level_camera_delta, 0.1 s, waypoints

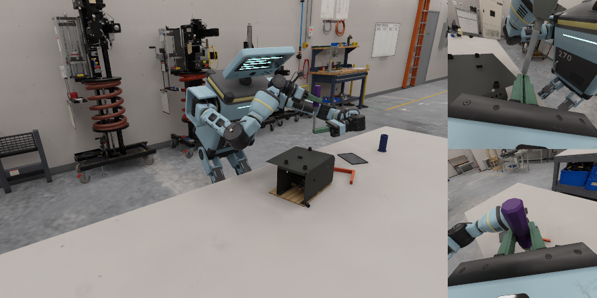R 430 247 1279, 92 38 -4, -4 0 -100, 27. L 431 398 1280, -99 14 -8, -8 0 100, 2. Base. Camera 624, -1 35 94, 100 4 0

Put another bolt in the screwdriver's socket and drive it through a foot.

R498500501500499500473 L500500500500500500501 B500500501
